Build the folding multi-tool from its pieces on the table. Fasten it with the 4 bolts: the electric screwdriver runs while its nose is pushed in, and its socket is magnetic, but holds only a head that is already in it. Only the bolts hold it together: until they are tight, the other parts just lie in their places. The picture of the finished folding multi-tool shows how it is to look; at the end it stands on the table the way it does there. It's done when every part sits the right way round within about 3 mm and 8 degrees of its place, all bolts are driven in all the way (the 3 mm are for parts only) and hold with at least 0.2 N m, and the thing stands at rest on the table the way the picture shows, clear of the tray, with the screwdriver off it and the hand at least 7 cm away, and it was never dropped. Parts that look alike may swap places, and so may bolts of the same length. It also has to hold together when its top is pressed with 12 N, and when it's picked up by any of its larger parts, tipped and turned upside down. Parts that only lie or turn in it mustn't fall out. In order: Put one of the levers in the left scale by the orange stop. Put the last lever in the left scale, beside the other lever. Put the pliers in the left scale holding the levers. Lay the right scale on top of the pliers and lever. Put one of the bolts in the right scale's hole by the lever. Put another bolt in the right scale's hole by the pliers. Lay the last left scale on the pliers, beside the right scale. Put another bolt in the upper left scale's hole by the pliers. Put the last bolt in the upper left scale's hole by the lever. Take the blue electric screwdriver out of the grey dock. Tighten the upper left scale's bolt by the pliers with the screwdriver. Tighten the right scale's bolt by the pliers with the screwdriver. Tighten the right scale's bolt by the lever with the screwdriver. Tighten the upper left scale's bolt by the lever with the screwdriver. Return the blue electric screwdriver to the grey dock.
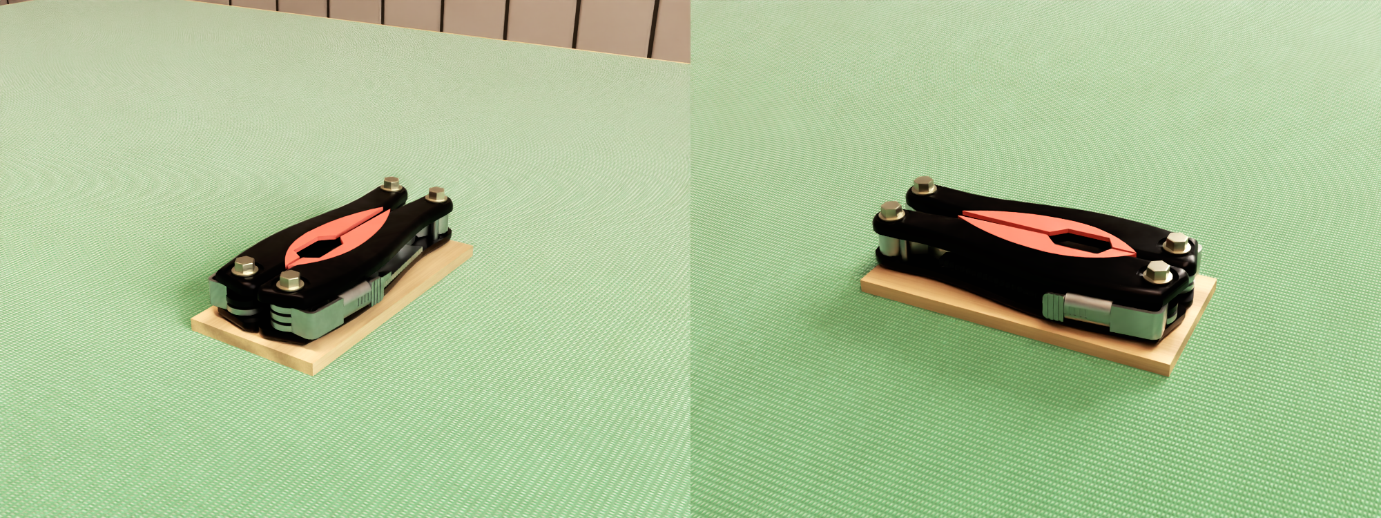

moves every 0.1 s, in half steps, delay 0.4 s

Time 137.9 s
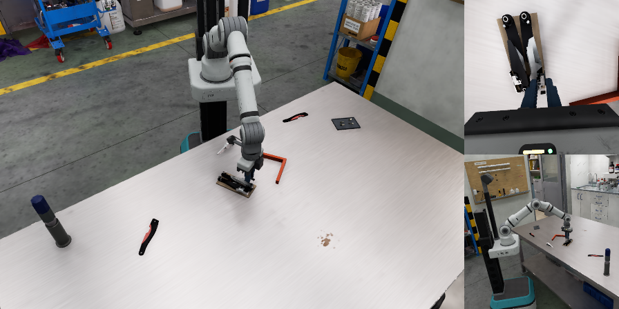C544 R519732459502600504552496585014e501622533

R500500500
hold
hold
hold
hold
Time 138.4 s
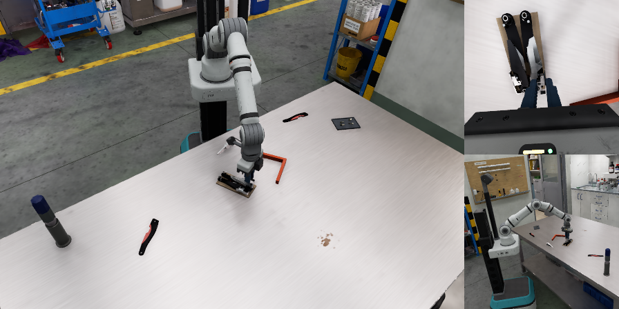C544 R519732459502600504552496585014e501623533

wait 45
R500498500502500499500
R500498500503500501500
R500500500
hold
R500500500499500498500
hold
R500500500499500498500
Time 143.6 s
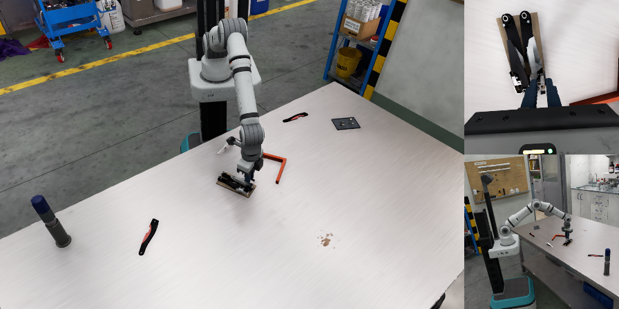C544 R519732459502600505552495585014e501623532

R501500502501500497500
R501500502502500499500
R501500502504500499500
R501500502504500502500
R500500500502500503500
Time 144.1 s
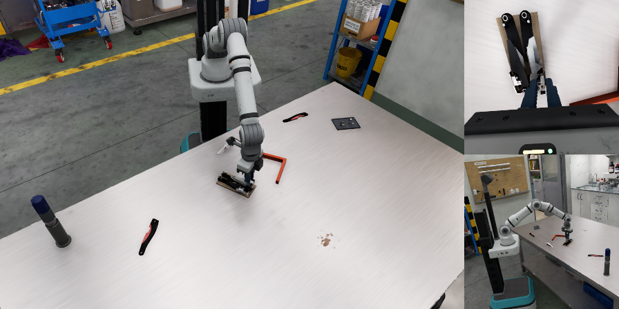C544 R519732459502600504552495585014e501623532

hold
R500502500498500504500
R500502500497500502500
R502500499496500501500
R502500499496500498500
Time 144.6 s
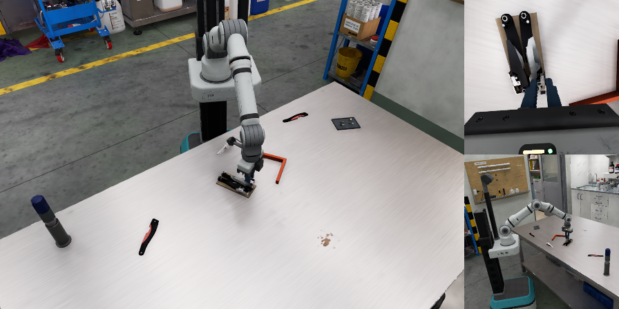C544 R519732459502600507552494585014e501624532

R500500500498500497500
R498500501501500497500
R497500499503500498500
R500502500
hold
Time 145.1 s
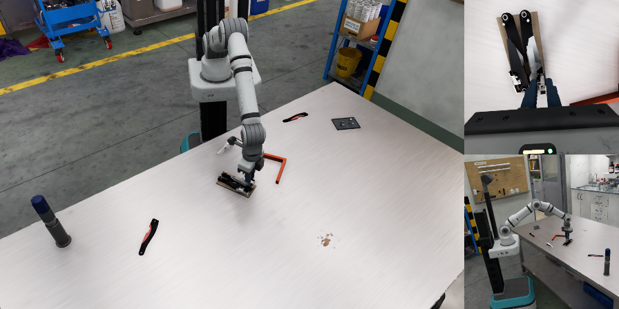C544 R520732459501600504552496585014e501623533

R501504502
R501506502
R500500500
hold
hold
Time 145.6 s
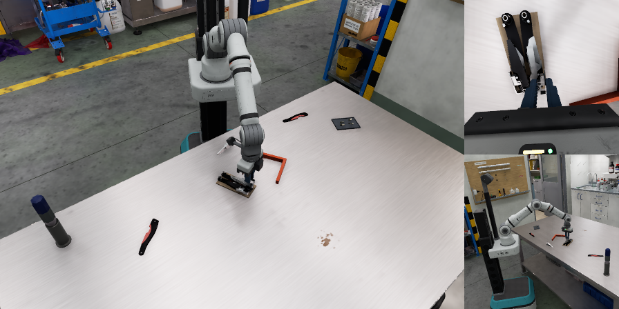C544 R519732459502600505552495585014e501623532

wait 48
R501500502503500501500
R500500500506500501500
R500500500506500501500
hold
R500502500
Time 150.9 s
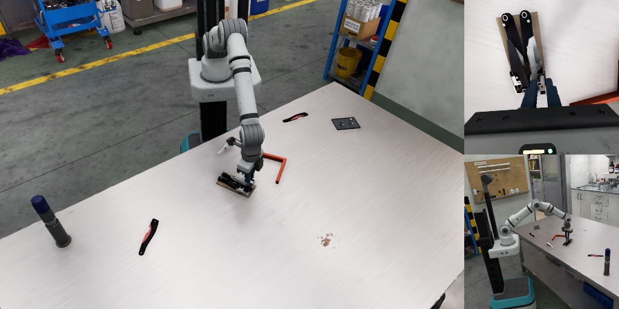C544 R519732459502600505552495585014e501623532

R500502500499500498500
hold
R501500502502500496500
R502500503503500498500
R502500503504502499500
R502500503502500503500
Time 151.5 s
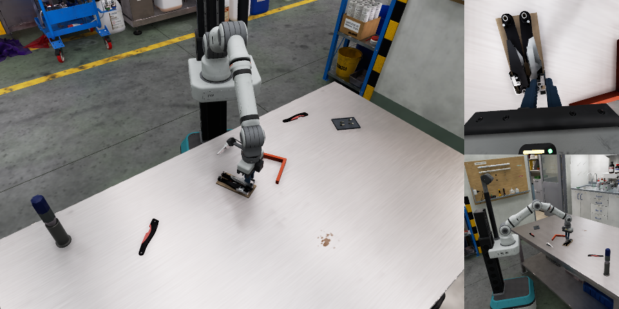C544 R519732459502600508552492585014e501625531

R501502502502500506500
R498502501499500506500
R498502501497500502500
R497502499496500501500
R497502499494500499500
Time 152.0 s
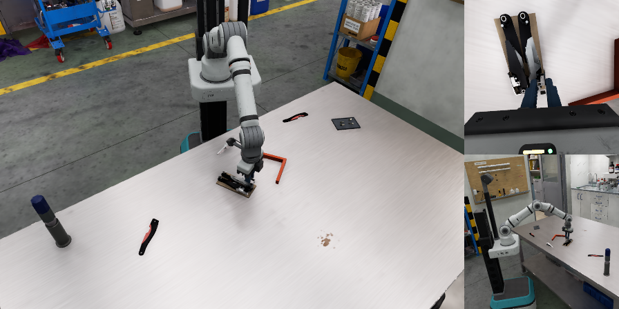C544 R519732459502599510552490585014e501625531

R499502498498500497500
R502502499499500496500
R502502499502500496500
R501500502503500501500
R501500502
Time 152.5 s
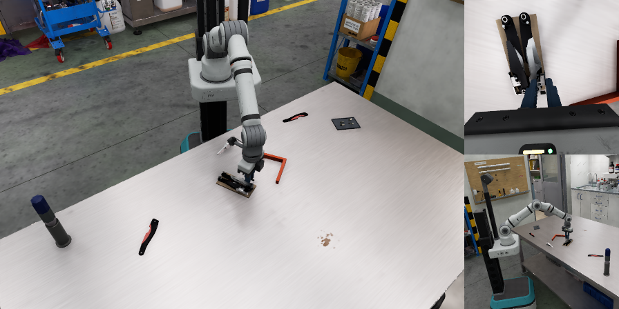C544 R519732459500600507552494585014e501624532

R501502502
hold
R502504499
R500504500
R500506500501500497500
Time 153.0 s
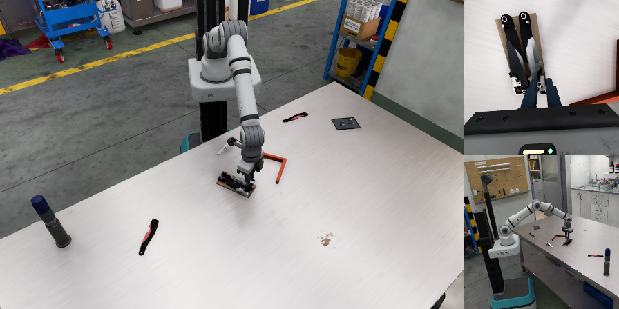C544 R519733459501600508553492585014e501625531

R501506502498500494500
R499506503497500495500
R501506502
hold
hold
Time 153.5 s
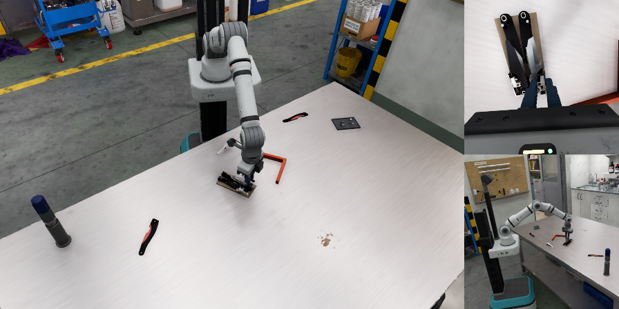C544 R519733459501600508552492585014e501625531

R500500500
hold
hold
hold
hold
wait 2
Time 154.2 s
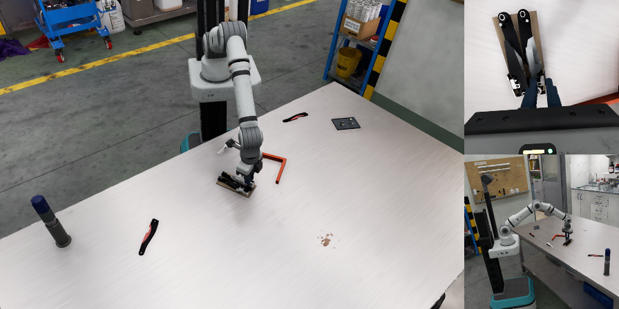C544 R519735459504600507552492585014e500625531

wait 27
R501500502500500500515
R501500502500500500506
hold
hold
hold
hold
hold
hold
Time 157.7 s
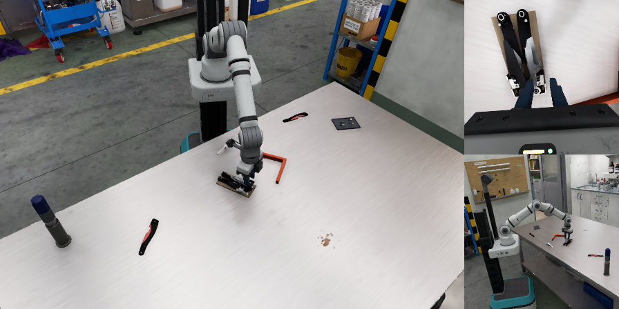C544 R519735459504600507552492585024e500625531

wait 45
R500498500
R500492500500500500540
R498486497500500500540
R494484494498500501540
R492490491497500502540
R493496490495500503540
R494498487495500503539
R491500487495500503500
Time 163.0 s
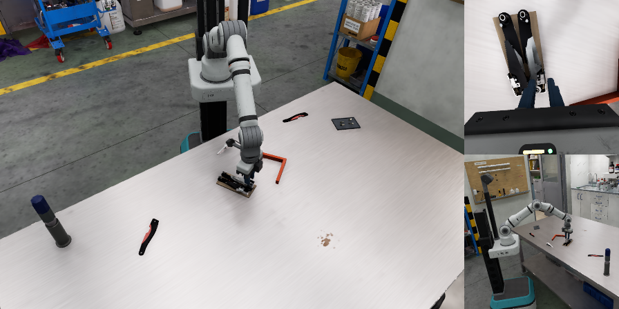C544 R519733459504600507552492585023e500624532

R491502490495500503500
R491502490495502503500
R494500492
R494502492497500502500
R497506495
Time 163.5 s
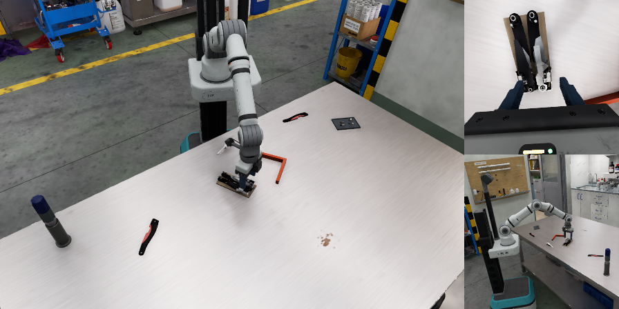C544 R517732456501600503552497585068e500624532

R499512498
R500518500
R501522502
R500518500
R498510497
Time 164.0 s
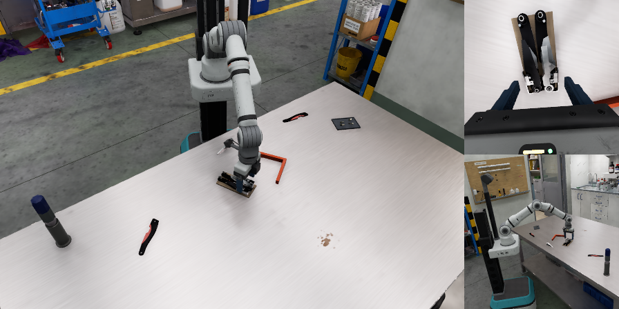C544 R516733454499600500553500585080e500625531

R496502493
R497498495
R498496497
R499496498
R497494499
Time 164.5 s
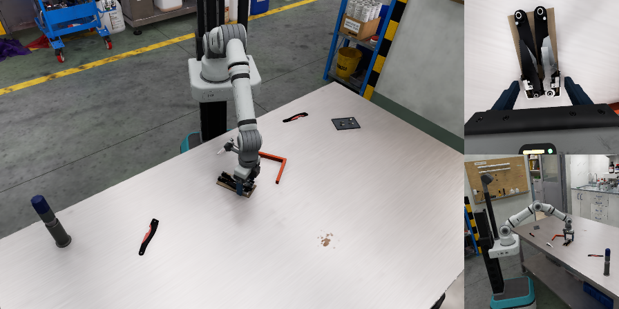C544 R516737454499600500553500585080e500627530

R499494498
R499494498
R498496497
R498496497
R498494497
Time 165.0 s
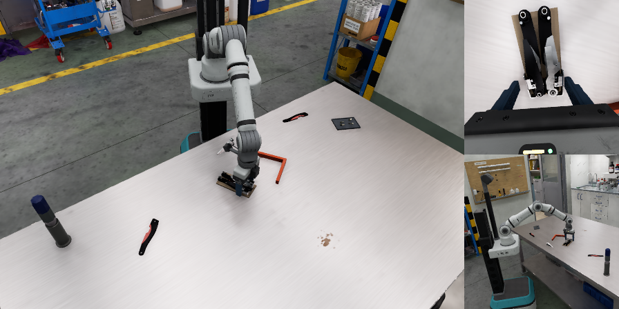C544 R515737453499600500553500585080e500627530

hold
R498496497
hold
hold
R500500500
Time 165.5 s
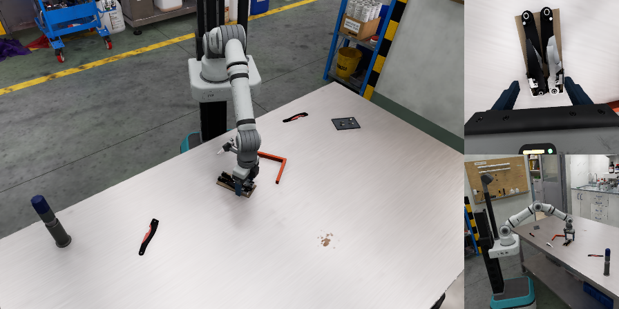C544 R515735452499600500553500585080e499627530

hold
R501500502
hold
R501502502
R499502503
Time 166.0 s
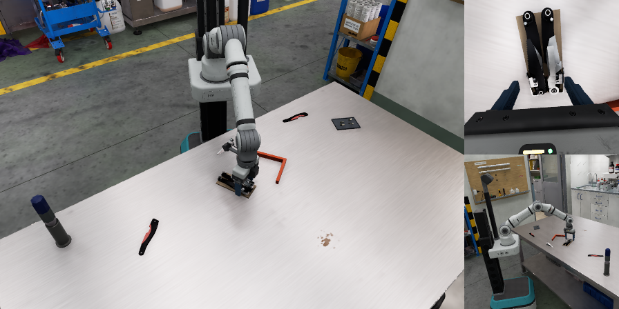C544 R515735452499600500553500585080e499627530

R499502503
R501500502
R501502502
hold
R499502503
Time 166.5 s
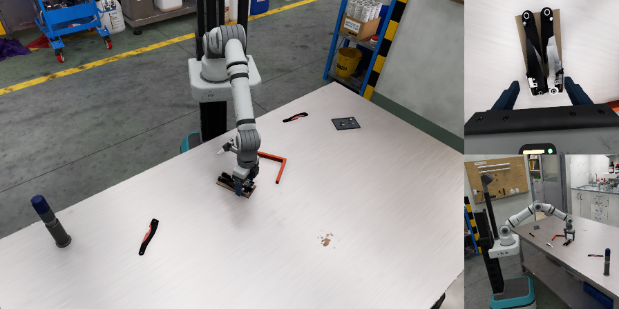C544 R515735452499600500553500585080e499627530

R499502503
R502500503
R502500503
hold
hold
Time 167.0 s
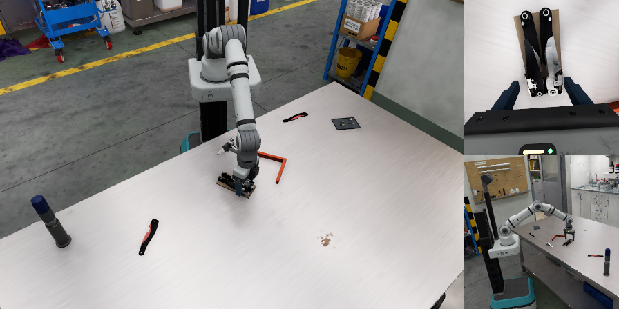C544 R515736453499600500553500585080e499627530

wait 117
R501494502
R503488501
R501478504500498500500
R497468509500496500474
R492460524500488500500
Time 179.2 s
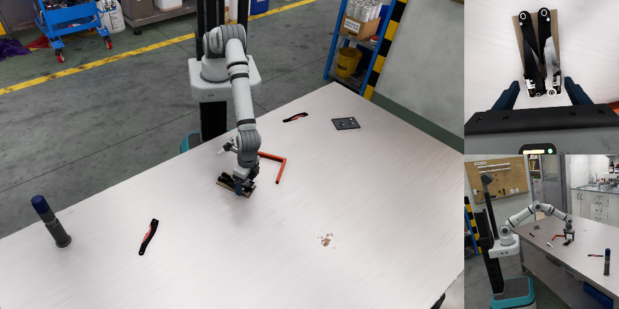C544 R515736453499600500553500585080e500627530

R488454539502476499500
R484454562502464499500
R478456582502452499500
R477464598500444500500
R477472602500440500500
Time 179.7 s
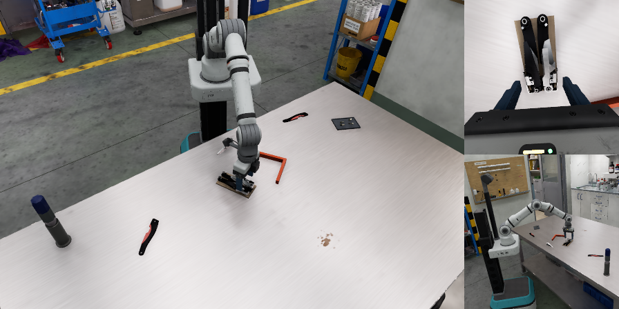C544 R515731455499600500551500586074e499622533

R478480604500438500500
R480482606502438499500
R478484607500438500500
R477490605500438500500
R475496602500438500500
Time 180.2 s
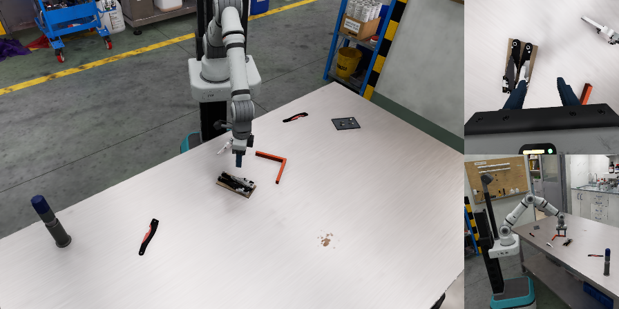C544 R510721476500600500510500599054e495603547

R473500596501440502500
R473506586501448502500
R479516572503458501500
R487526552502470499500
R494530531500480500500
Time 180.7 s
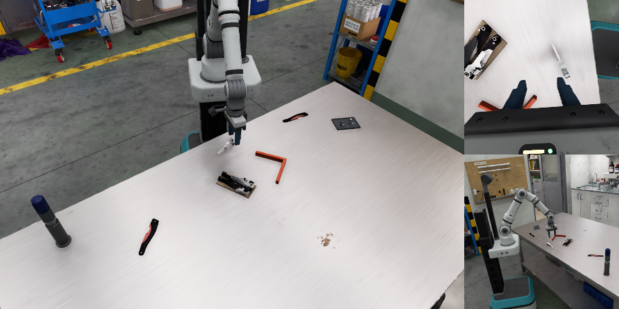C544 R504718502500600499457501590054e492590563

R500528514500490500500
R502520503
R502510499
R502504499
hold
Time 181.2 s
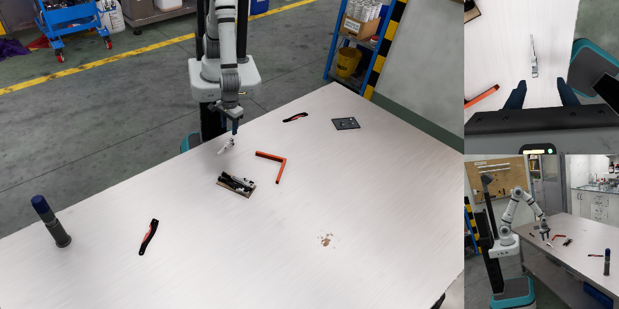C544 R499721517500600500430500572054e490586569

hold
hold
hold
hold
hold
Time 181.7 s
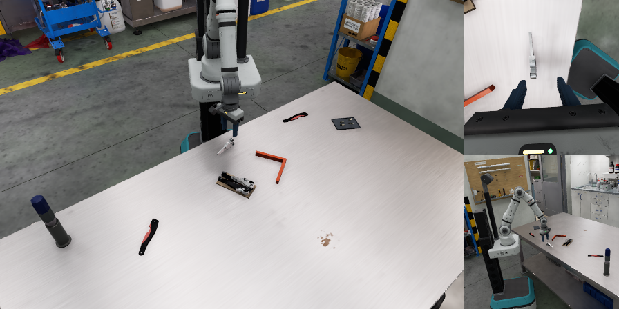C544 R500725518500600500428500570054e491587567

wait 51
R500506500
R499514498501502502500
R497524499
R499532498500502500500
R497534502500502500500
R497530502
R494518506
R493508507
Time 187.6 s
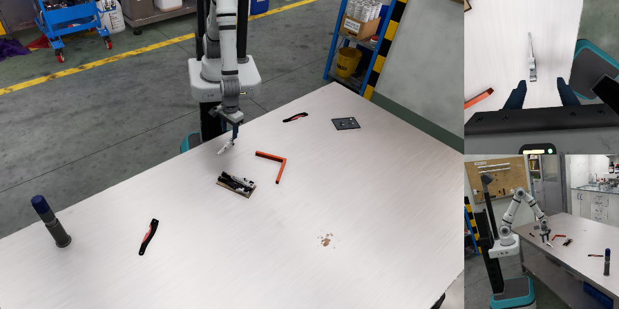C544 R500728518499600500429499570054e491589565

R492500510
R492498513
R493496512500498500500
R492498510500496500500
R498500504500488500500
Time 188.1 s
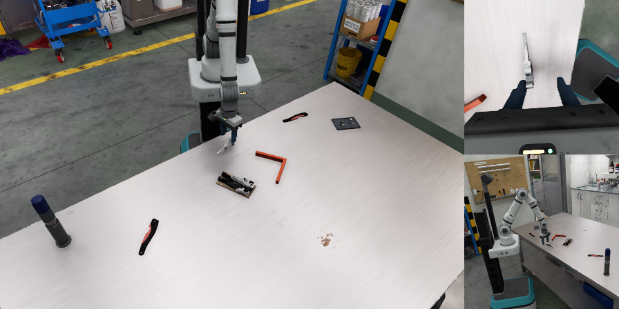C544 R498734519499600500430499571054e491592560

R504504499500478500500
R509504496500474500500
R511502498500476500500
R507500500500484500500
hold
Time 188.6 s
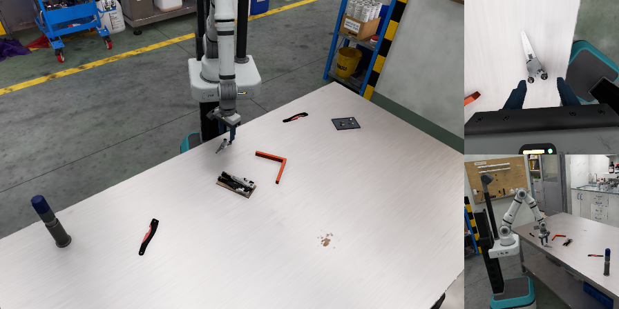C544 R497734521499600500426499567054e490591561

hold
hold
hold
hold
hold
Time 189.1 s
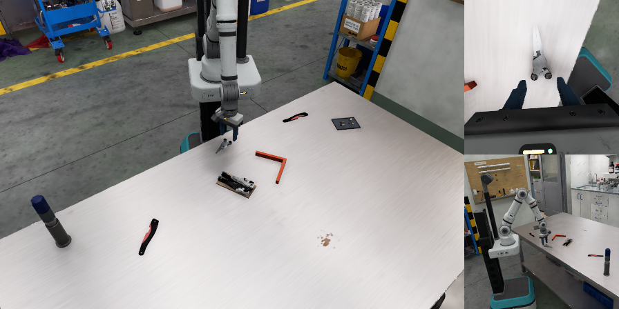C544 R499734521499600500417499556054e492591561

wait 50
R500504500
R499508498500498500500
R499514498
R499520498500496500500
R499522498
R501522497
R500516500
R501512502
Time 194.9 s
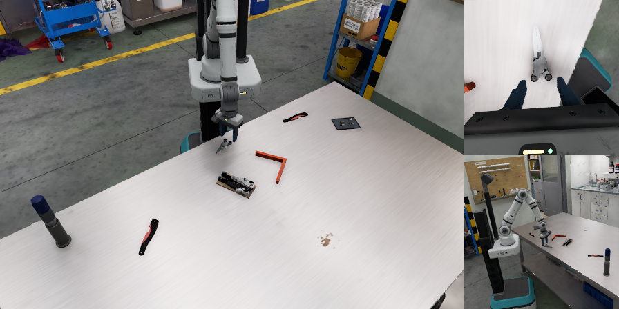C544 R499736520499600500416499555054e492592559

hold
R500502500
hold
hold
hold
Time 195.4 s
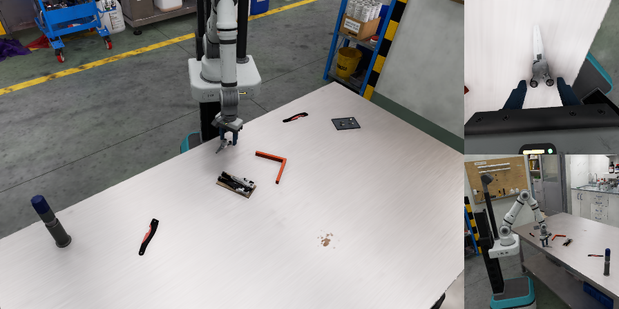C544 R499740520499600500416499554054e492595555

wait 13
R500500500500500500460
R500500500500500500460
R500500500500500500460
R500500500500500500460
R500500500500500500490
R500500500500500500490
R500500500500500500490
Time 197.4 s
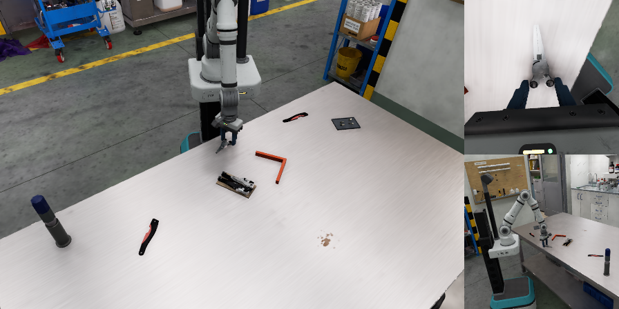C544 R499741520499600500416499554041e493596555

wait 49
R500498500
R500492500
R499486498
R498476497499498498500
R498468494499494498500
R496460483498484501500
R494458470498474501500
R493462457498464501500
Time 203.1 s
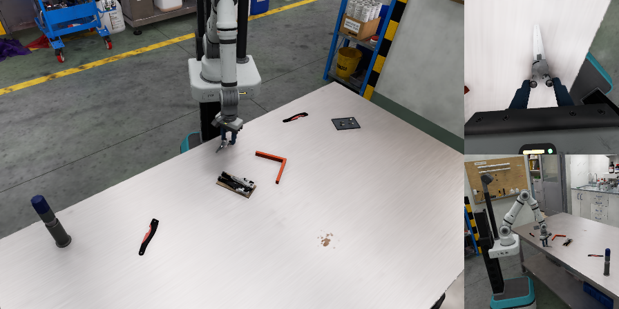C544 R499739520499600500416499554041e492595556

R492468445497454499500
R493476440498448501500
R493484437498444501500
R493490437498442501500
R492490435498440501500
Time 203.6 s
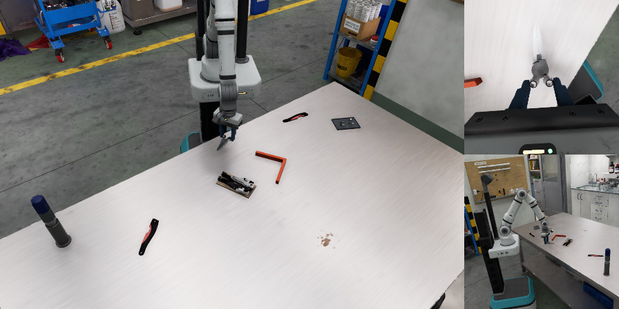C544 R498731516500600499409500542041e490591561

R490490435499440503500
R490490435499442503500
R491492433500442500500
R491492433500442500500
R492496435501442502500
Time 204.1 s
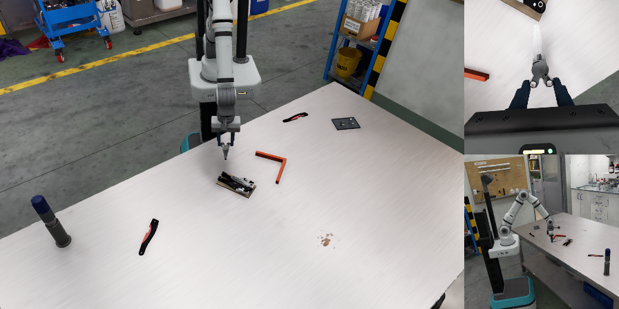C544 R496726499500600498400500491041e489594557

R492502438499442503500
R491508441498444501500
R491512443500448500500
R493520454500458500500
R497526463500468500500
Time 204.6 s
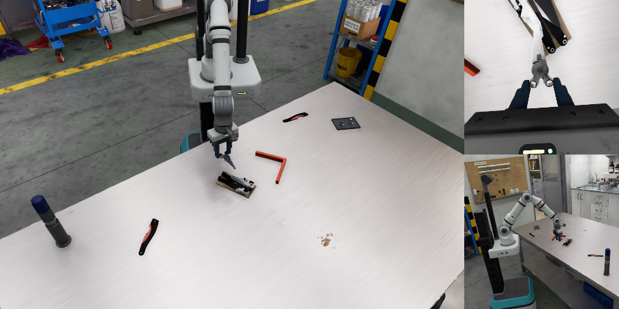C544 R494724482500600499418499443041e488600549

R499528477500480500500
R500526486500490500500
R501520494
R502514499
R501506502
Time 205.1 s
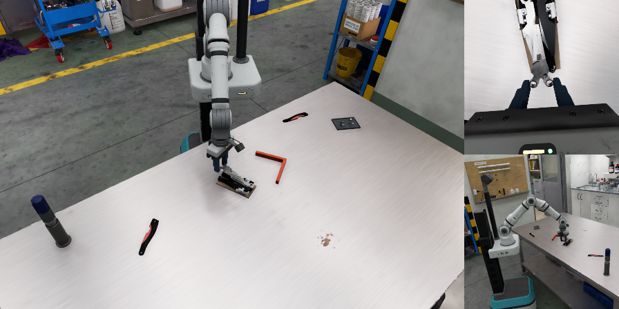C544 R492729470499600499447499415041e487609540

hold
hold
hold
hold
hold
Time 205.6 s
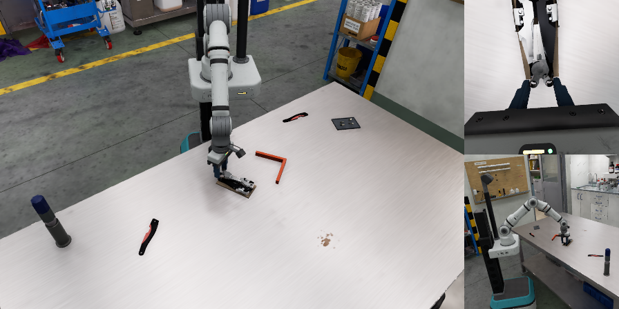C544 R492734468499600500451499413041e487613537

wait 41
R500498500500498500500
R499500498499496498500
R501502497
R501506497499498498500
R501506497500498500500
hold
R500504500
R500504500
